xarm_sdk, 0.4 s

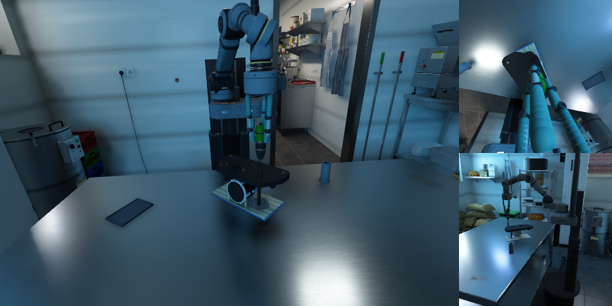R 620 84 293, -1 0 -100, 89 -46 -1, 35. Base. Camera 1292 -33 512, -93 2 -37, 4 100 -5
arm.set_servo_cartesian([620.0, 84.2, 293.3, -179.4, 0.3, 62.3])
arm.set_gripper_position(235)
base.move(0.0, 0.0, 0.0)

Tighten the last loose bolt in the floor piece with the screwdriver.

arm.set_servo_cartesian([620.3, 84.2, 290.2, -179.4, 0.3, 62.3])
arm.set_gripper_position(0)
